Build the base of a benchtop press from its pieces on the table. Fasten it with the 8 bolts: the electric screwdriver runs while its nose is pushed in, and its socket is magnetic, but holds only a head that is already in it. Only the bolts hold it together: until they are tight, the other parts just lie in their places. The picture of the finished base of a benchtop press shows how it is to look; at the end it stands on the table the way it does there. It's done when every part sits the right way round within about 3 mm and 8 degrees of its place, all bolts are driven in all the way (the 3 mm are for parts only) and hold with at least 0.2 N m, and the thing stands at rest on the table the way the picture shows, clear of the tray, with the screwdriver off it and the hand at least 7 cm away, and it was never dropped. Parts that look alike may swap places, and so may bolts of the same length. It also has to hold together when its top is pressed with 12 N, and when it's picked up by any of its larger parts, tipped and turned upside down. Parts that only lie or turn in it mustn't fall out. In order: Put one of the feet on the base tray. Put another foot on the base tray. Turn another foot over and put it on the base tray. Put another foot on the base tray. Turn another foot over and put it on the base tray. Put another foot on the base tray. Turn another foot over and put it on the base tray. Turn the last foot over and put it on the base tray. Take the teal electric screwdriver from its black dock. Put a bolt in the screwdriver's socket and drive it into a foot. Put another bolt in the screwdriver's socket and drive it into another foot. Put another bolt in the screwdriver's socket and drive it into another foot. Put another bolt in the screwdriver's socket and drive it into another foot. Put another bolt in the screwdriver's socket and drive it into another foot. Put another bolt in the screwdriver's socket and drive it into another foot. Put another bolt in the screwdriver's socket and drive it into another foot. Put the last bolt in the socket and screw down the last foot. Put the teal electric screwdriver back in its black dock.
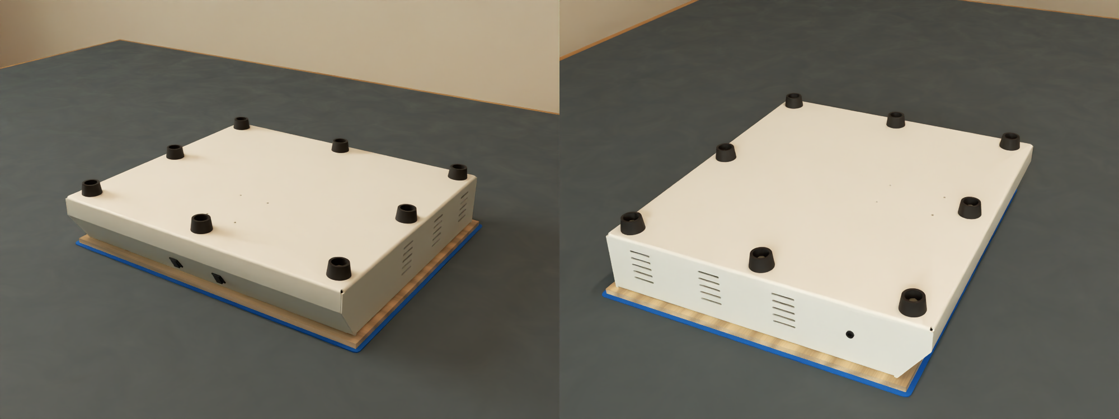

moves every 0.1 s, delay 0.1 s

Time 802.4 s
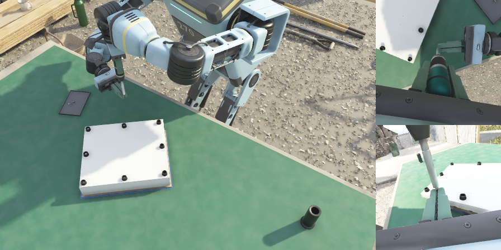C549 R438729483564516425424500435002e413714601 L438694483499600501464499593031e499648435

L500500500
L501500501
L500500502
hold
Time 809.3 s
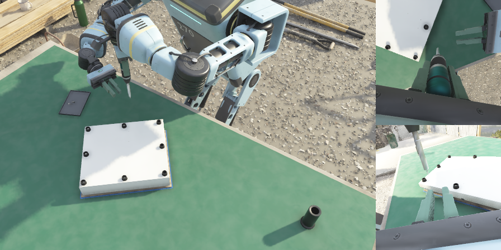C549 R426732490565530430428496431021e407706603 L449694479498600501472499596031e507656425

R453523518519489528500 L540519482500514499500
R452523517520490528500 L537518483500513500500
R451526518520490529500 L532518486500511500500
R450524518520490529500 L525515489500509500500
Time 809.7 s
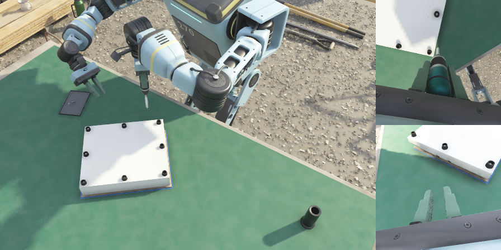C549 R406742498553571453442491419021e400694596 L465703471498600501490499600031e522662416

R449524518520490529505 L516513493500506499500
R449523517519490529503e492484475 L509512495
R452520516518490527500 L504512497
R458516515516491523500 L502511499
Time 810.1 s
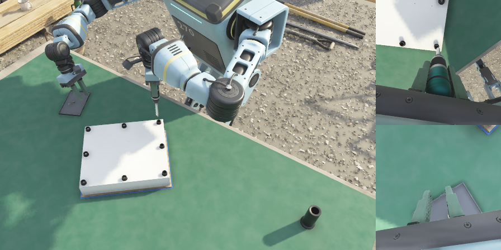C549 R386751505527594480456493410024e398689588 L471708468499600501498499600031e526665414

R468512512512493518500 L501506500
R478509508508496512500
R489505503504498506500
hold
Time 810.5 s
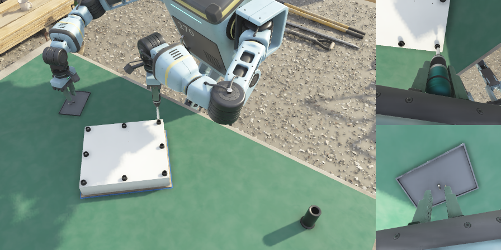C549 R371756510501600500466500406024e397687581 L472711468499600501498499600031e527666414

R500501500500499501500
hold
L500499500
hold
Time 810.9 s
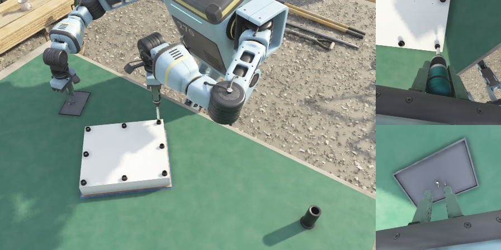C549 R371757510499600500468500405024e397687582 L472711468499600501498499600031e527666414

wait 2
L500501499
L500504499
L500506499
L500506498
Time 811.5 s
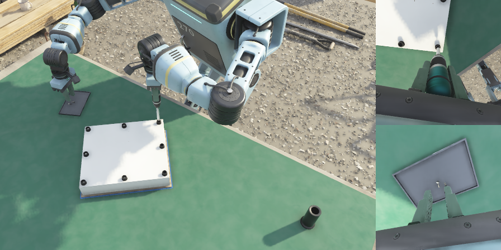C549 R371757510499600500468500405024e397687582 L472713467499600501498499600031e528667414

L500504498
hold
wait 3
L500499501
L501499502
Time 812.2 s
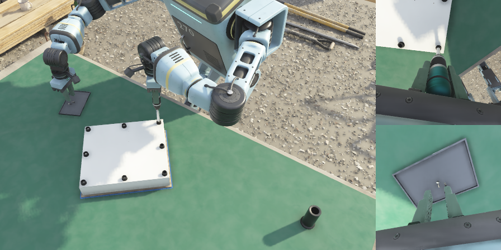C549 R371757510499600500468500405024e397687582 L472714467499600501497499600031e528668414

L501500502
hold
L499500499
L500500498
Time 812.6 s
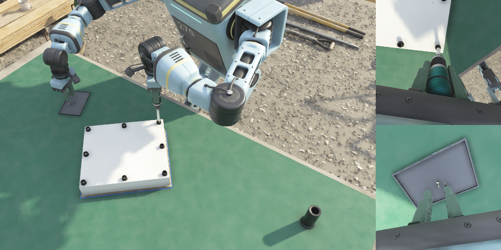C549 R371757510499600500468500405024e397687582 L472714467499600501497499600031e528668414

L500500497
L500500499
L499500501
hold
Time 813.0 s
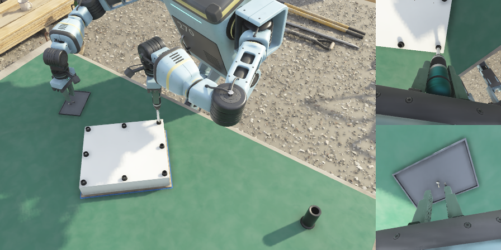C549 R371757510499600500468500405024e397687582 L472714467499600501497499600031e528668414

L498499502
L499499500
L501499500
L503500500
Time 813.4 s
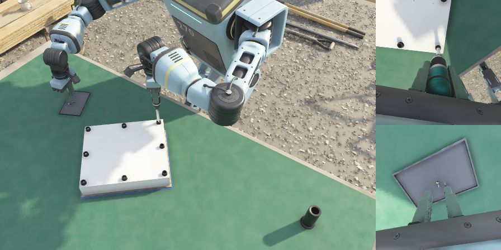C549 R371757510499600500468500405024e397687582 L471714467499600501498499600031e528668414

L502500501
hold
L499501500
hold
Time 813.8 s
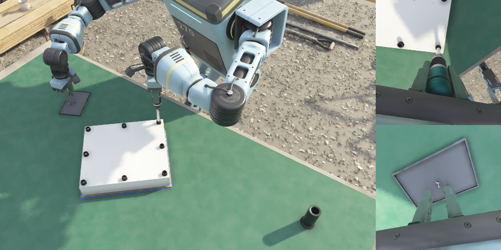C549 R371757510499600500468500405024e397687582 L472714467499600501497499600031e528668414

hold
hold
hold
Le499529504
hold
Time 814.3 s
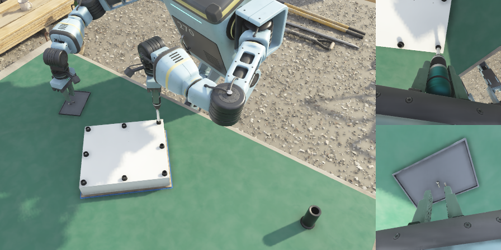C549 R371757510499600500468500405024e397687582 L472714467499600501498499600031e528673414

hold
L500497499
L500497500e500493499
L500497500
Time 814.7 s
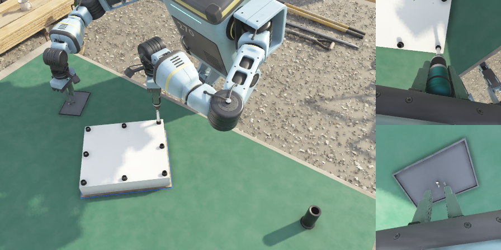C549 R371757510499600500468500405024e397687582 L472715467499600501498499600031e528675415

hold
hold
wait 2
L500499501
L499499502
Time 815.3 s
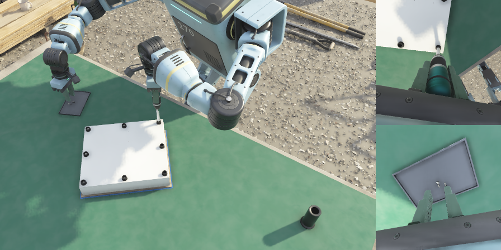C549 R371757510499600500468500405024e397687582 L472714467499600501497499600031e528674415

hold
L500500500
L501500499
L502500498
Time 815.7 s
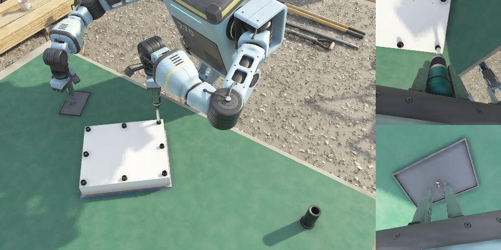C549 R371757510499600500468500405024e397687582 L472714467499600501497499600031e527674415

hold
L500500500
L498500501
L498500500
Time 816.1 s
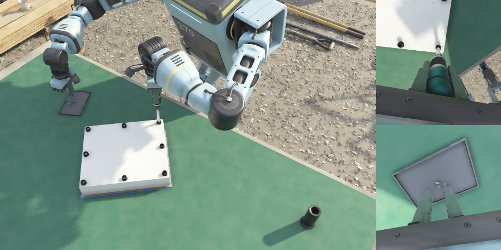C549 R371757510499600500468500405024e397687582 L472715467499600501497499600031e528674415

L498500499
L500500500
L501500501
L501500502
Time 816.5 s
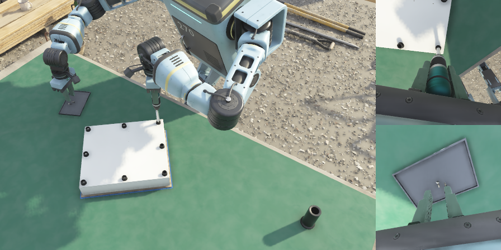C549 R371757510499600500468500405024e397687582 L471715467499600501498499600031e527674415

L501500502
L501500501
L500500499
hold
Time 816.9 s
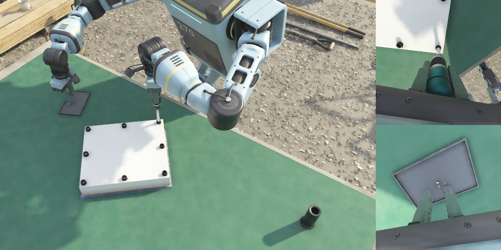C549 R371757510499600500468500405024e397687582 L472715467499600501498499600031e527675415

hold
hold
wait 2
L501499499
L502500499
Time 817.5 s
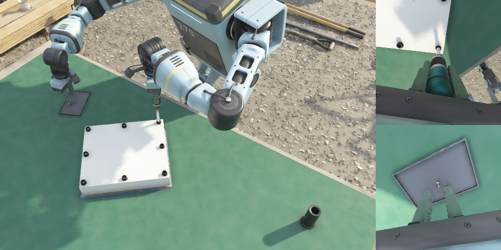C549 R371757510499600500468500405024e397687582 L472715467499600501497499600031e528675415

hold
L500500501
L499500501
L501501500
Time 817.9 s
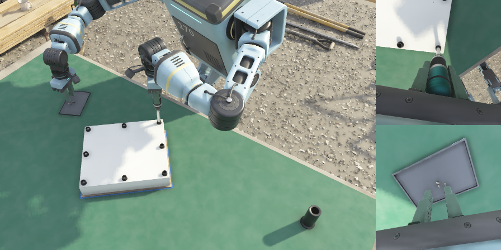C549 R371757510499600500468500405024e397687582 L472716467499600501497499600031e528675415

L503501500
L503500501
hold
L499500499
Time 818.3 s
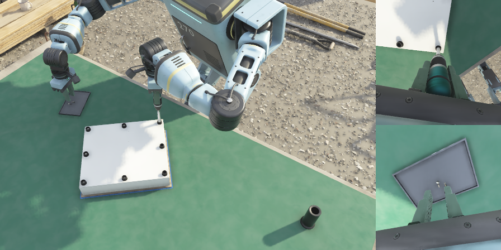C549 R371757510499600500468500405024e397687582 L473716467499600501497499600031e528675415

L498501498
L499500497
L500500499
L500500501
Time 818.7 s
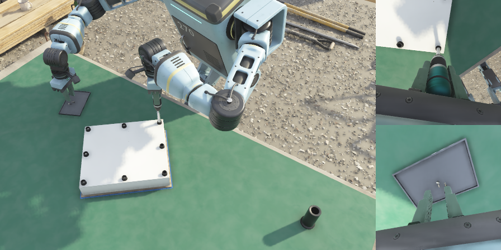C549 R371757510499600500468500405024e397687582 L472716467499600502497498600031e529675414

L499500502
L498500502
L499500501
L501500500
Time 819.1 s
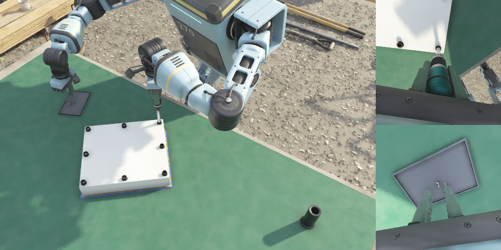C549 R371757510499600500468500405024e397687582 L472716467500600500497500600031e528675415

hold
hold
hold
hold
Le497544512
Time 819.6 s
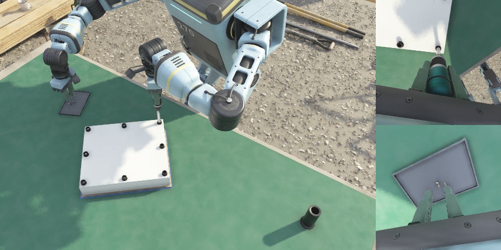C549 R371757510499600500468500405024e397687582 L472716467499600501497499600031e528675415

hold
hold
hold
L500503500
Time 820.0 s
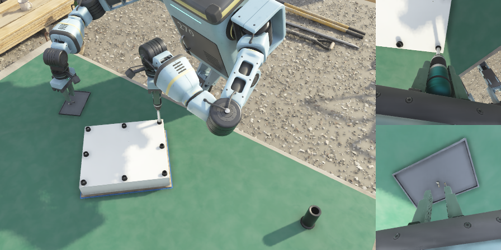C549 R371757510499600500468500405024e397687582 L472716467499600501497499600031e527686418

hold
L500503499
hold
hold
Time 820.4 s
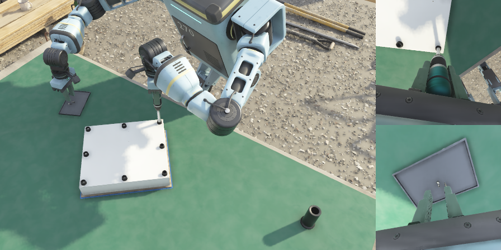C549 R371757510499600500468500405024e397687582 L472716467499600501498499600031e528686418

hold
L500503499
L499504499
L499504500
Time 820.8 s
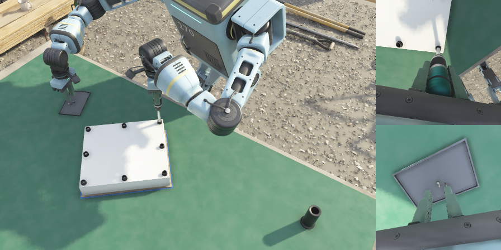C549 R371757510499600500468500405024e397687582 L472716467499600502498498600031e528686418

L500504500
L500504499
L500505499
hold
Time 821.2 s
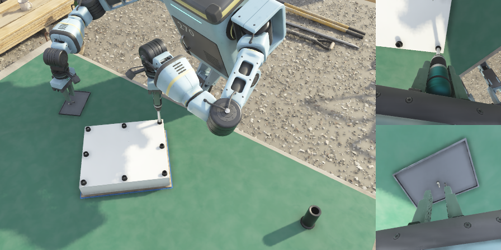C549 R371757510499600500468500405024e397687582 L473717467500600501498499600031e528687418

hold
hold
hold
hold
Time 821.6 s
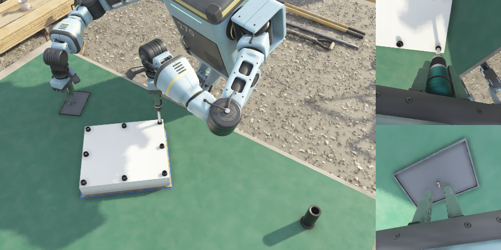C549 R371757510499600500468500405024e397687582 L473717467500600501497499600031e527686418

hold
hold
hold
hold
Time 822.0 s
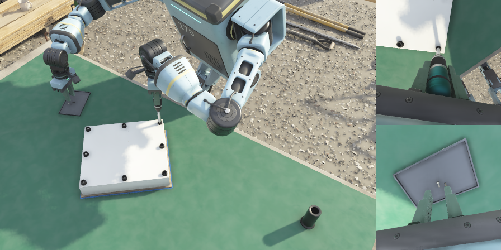C549 R371757510499600500468500405024e397687582 L473717467500600500497500600031e527686418

hold
hold
hold
hold
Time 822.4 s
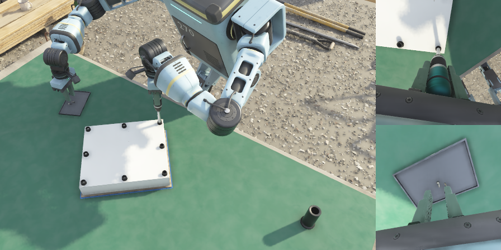C549 R371757510499600500468500405024e397687582 L472717467499600500497500600031e527686418

hold
hold
L499505500
hold
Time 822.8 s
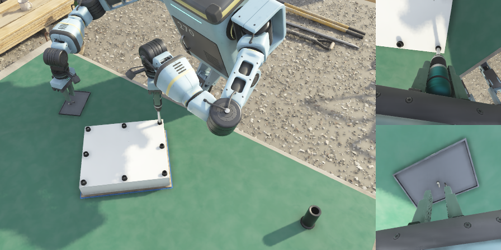C549 R371757510499600500468500405024e397687582 L473717467500600500497500600031e527686418

hold
hold
hold
hold
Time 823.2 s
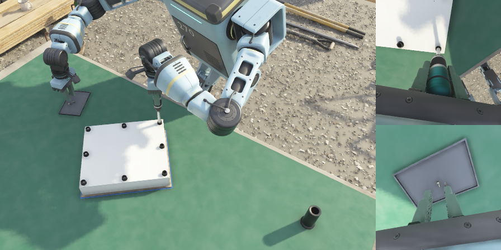C549 R371757510499600500468500405024e397687582 L472717467499600500497500600031e527686418

hold
hold
hold
hold
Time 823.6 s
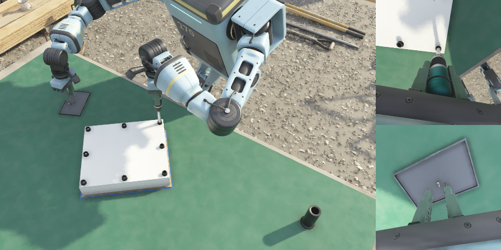C549 R371757510499600500468500405024e397687582 L472717467499600500497500600031e527686418

hold
hold
hold
R500500500500500500496
